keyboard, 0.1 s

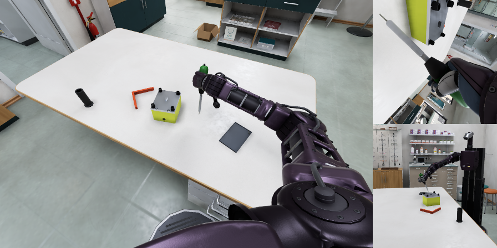R 83 442 562, 41 43 80, -91 21 35, 0, tips 11 38 99, 17 35 102, 5 27 99, -10 38 102, -24 41 91. Base. Head -18 54. Camera 1396, 0 81 59, 100 0 0

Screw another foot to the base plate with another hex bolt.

> a15 r10 w7 i3 q2
